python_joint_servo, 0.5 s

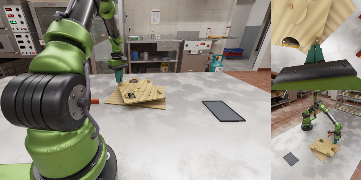R joints 9 43 5 80 -23 67 -58, 506 -48 60, 0 0 -100, -60 80 0, 6. Camera -174 -122 314, 90 -2 -43, -3 -100 -1
arm.servo_j([0.156, 0.755, 0.096, 1.393, -0.399, 1.168, -1.010])
arm.gripper.move(0.006)

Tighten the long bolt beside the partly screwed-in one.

arm.servo_j([0.054, 0.764, -0.077, 1.376, -0.262, 1.182, -0.346])
